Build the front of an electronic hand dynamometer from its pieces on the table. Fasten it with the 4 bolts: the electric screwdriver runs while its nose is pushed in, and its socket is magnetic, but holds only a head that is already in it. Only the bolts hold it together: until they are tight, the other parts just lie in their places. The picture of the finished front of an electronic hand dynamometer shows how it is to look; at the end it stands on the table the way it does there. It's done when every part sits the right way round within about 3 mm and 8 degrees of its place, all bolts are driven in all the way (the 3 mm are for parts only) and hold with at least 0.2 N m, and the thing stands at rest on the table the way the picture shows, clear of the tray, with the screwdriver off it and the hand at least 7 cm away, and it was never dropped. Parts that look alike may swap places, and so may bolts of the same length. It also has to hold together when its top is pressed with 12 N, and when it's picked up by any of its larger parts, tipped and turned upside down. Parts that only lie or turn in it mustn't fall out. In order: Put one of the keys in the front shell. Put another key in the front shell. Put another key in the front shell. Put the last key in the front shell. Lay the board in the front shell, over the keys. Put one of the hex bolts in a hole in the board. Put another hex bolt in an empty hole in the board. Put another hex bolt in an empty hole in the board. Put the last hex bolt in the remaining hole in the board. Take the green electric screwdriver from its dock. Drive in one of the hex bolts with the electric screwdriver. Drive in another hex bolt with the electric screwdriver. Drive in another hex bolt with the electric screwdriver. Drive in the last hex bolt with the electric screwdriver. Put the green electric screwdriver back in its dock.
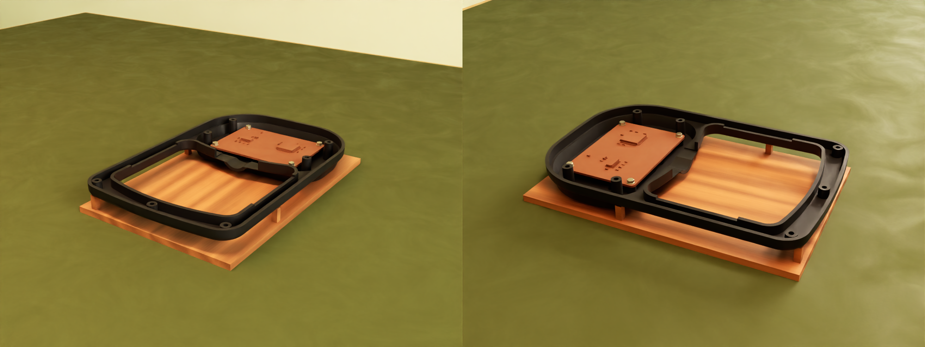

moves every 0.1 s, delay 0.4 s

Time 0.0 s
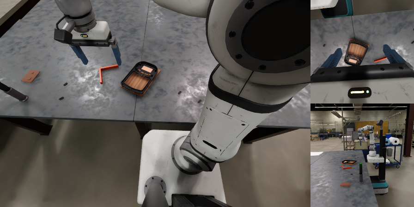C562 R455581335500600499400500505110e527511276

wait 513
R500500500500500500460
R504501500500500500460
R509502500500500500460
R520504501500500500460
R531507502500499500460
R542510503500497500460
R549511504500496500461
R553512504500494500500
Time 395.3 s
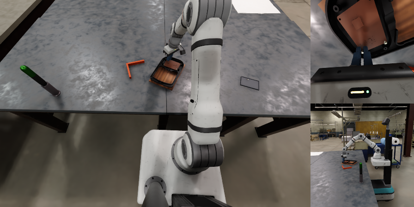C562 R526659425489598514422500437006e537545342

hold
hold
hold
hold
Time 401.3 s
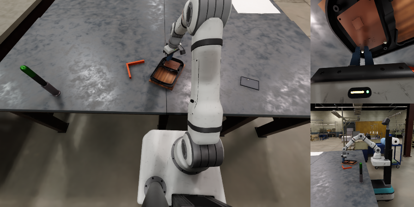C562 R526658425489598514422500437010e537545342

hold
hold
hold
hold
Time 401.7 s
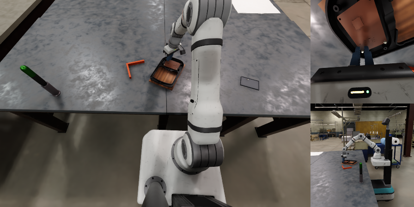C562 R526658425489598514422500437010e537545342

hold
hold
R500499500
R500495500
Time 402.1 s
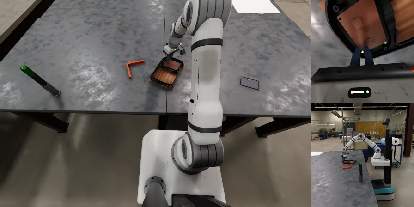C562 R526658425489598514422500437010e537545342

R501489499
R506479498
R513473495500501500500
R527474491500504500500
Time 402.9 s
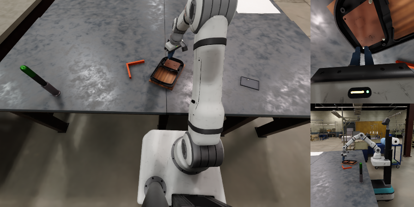C562 R530649424489598514421500438010e539539337

R552498483496516500500
R551499483496517500500
R551500483496517500500
R552500483497517500500
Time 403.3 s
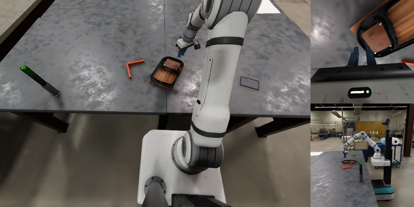C562 R550644417490599513413497450018e549535332

R552501483497517499500
R552501482496517499500
R552501482496517499500
R552501482497517499500
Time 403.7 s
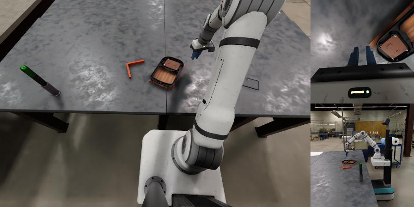C562 R571644410492599510404495473018e558534329

R552500482497517499500
R552500483497517499500
R552501483497517499500
R551501484498517499500
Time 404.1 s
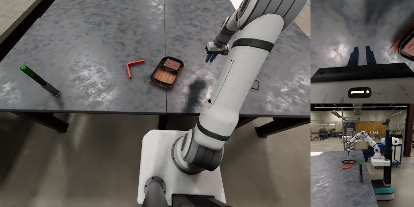C562 R596644401495600506400495501018e567535326

R551501484498517498500
R552503483498516498500
R552505483498515499500
R551508483498513499500
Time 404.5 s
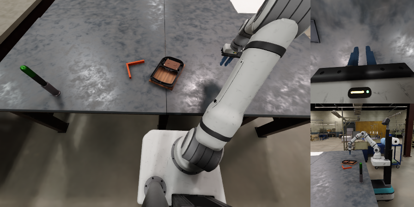C562 R615644395496600503403496523018e577538324

R549513484498510499500
R542519486499507499500
R534522489500504499500
R521523493500502499500
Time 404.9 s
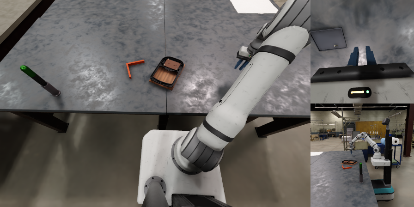C562 R637646388498600501411498545018e588544323

R512522497
R505517499
R502511499
hold
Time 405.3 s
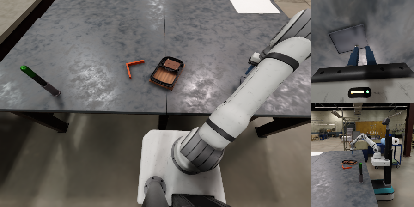C562 R653654383499600500415499553018e597552324

R499501500
hold
hold
hold
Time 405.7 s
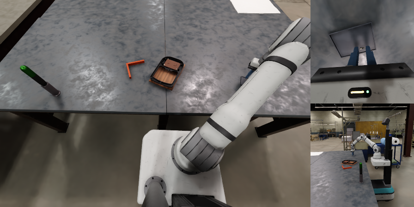C562 R655660382500600500415500553018e599555325

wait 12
R500502500
R501504499
R501505499
R500505499
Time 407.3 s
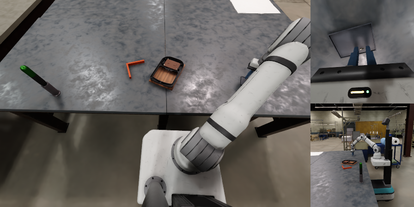C562 R655661382500600500415500553018e599554325

R500504500
R500503500
R500502500
hold
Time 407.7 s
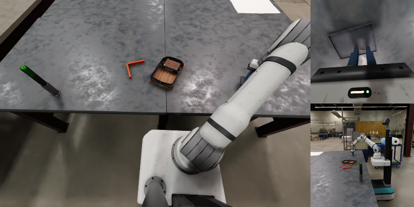C562 R655662382500600500415500553018e599555325

hold
R500500500500500500491
hold
hold
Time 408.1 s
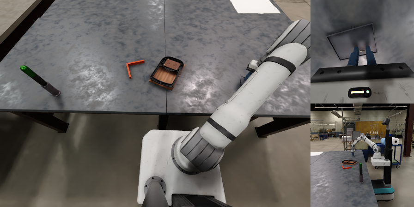C562 R655663382500600500415500553018e600556325

hold
hold
hold
hold
hold
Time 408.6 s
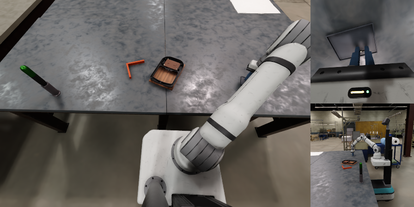C562 R655663382500600500415500553012e600556325

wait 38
R500496499
R499491499
R492483501
R483478505
R470479508
R458485510
R451492512500501500500
R450497513
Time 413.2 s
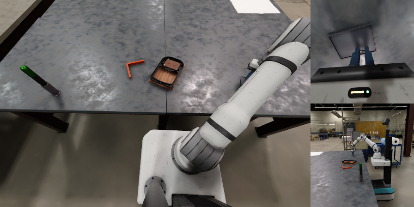C562 R653659382500600500415500553012e596551324

R450502513
R451505513500501500500
R455509511
R463513509
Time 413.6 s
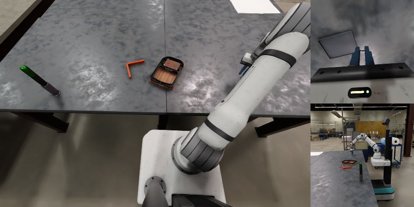C562 R636653387500600500416500554012e586544325

R475517507500500501500
R485519504
R493515502
R497509500
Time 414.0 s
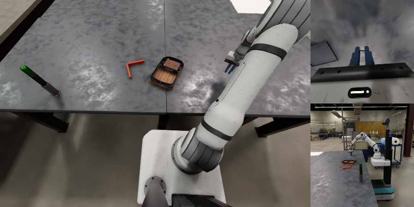C562 R616656392501600500416501554012e577541328

R500504500
R500502499
R500501499
hold
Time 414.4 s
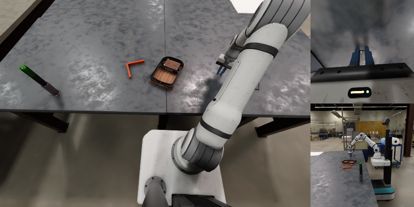C562 R610663393500600500416500554012e576544331

R500500500
hold
R500500500
hold
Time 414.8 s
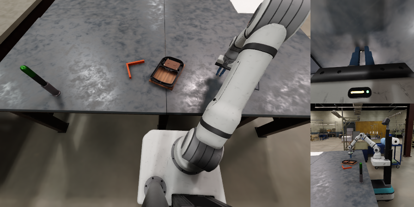C562 R610664393500600500416500554012e577544332

hold
hold
hold
hold
hold
hold
R501500500
R501500500500500500507
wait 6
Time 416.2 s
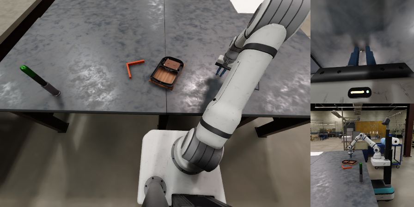C562 R610664393500600500416500554019e577544332

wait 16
R500498500500501500500
R500495500501502501500
R500492500503507505500
R500491499505516510500
R500492499506523515500
R500493500506527518500
R501493500505528521495
R500493500504528522500
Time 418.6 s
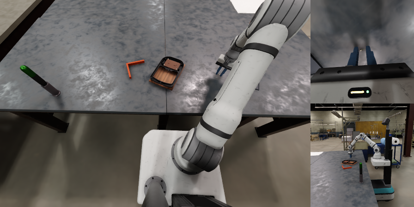C562 R611662393495600503421495561019e578543329

R500493500502527523500
R500493500500527524500
R501493500499526525500
R501493500497524526500
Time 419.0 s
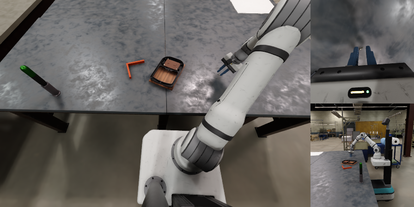C562 R611659393473595517454472584019e585543325

R500494500495523528500
R501494500494521529500
R502495500493520528500
R501499500492518528500
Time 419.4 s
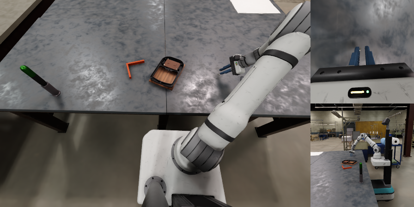C562 R611655394449579533507465594014e593547323

R500505501493514525500
R500511500495510519500
R500513500497506511500
R500511500498502505500
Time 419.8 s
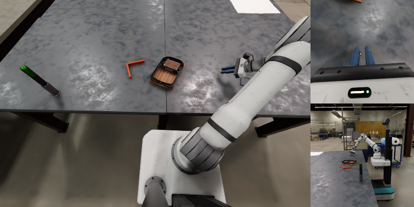C562 R611653394433561543541482589014e602555322

R500508500
hold
hold
hold
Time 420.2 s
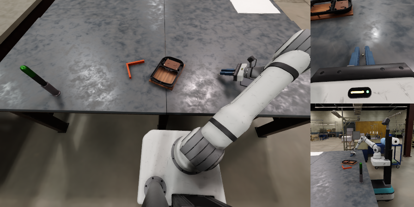C562 R611658394426547548555500584014e607563324

hold
hold
hold
hold
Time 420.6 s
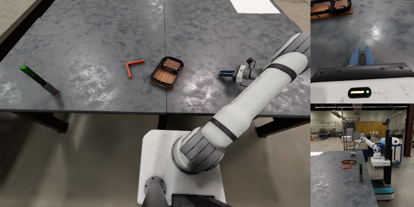C562 R611659394426547548554500584014e607563324

hold
R500501500
R499503501
R498504501
R498505501
R499505500
hold
R501502500
hold
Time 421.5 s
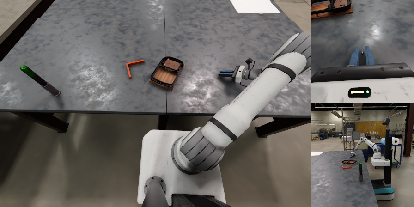C562 R611661394426547548554501584014e607564324

R500501500500500500486
hold
hold
hold
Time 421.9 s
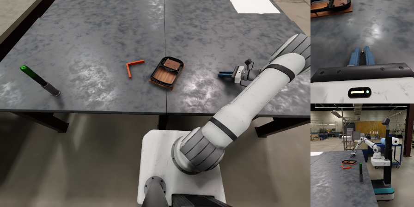C562 R611662394426547548554501584014e608565325

hold
hold
hold
hold
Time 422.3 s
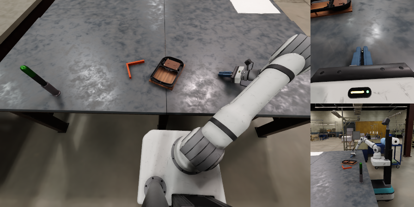C562 R611662394426547548554500584006e608565325

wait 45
R500496500
R500491500
R496483501500499498500
R490476503500499496500
R480474506498498491500
R471476509497497485500
R464481512496496479500
R461486512495495475500
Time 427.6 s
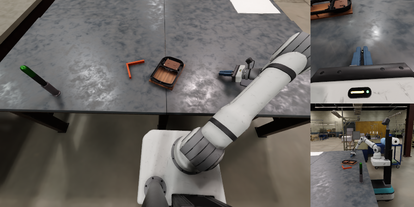C562 R610657395426548547554500584006e604560324

R460491512494493473500
R459493513493492473500
R459495513492492474500
R459496513492492474500
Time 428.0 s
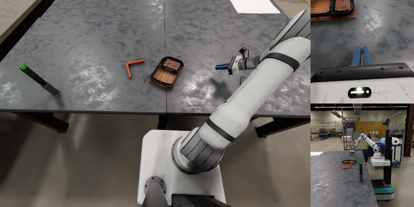C562 R597648399438567541549491587006e587543323

R461498512491492475500
R462499512491492477500
R463500513491492478500
R463501513490492479500
